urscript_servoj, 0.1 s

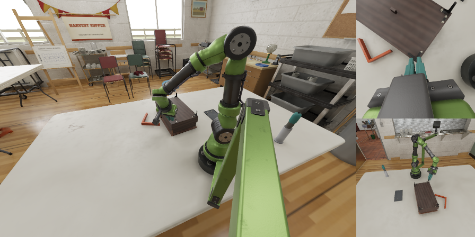R joints -22 0 -14 133 -54 65 99, 280 -67 147, 4 -49 -87, -100 -9 0, 8. Camera 16 421 561, 33 -73 -60, -91 -41 0
servoj([-0.3854, -0.0050, -0.2397, 2.3178, -0.9449, 1.1323, 1.7219])
rq_move(232)

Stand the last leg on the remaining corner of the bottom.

servoj([-0.3845, -0.0002, -0.2395, 2.3377, -0.9514, 1.0923, 1.7504])
rq_move(255)
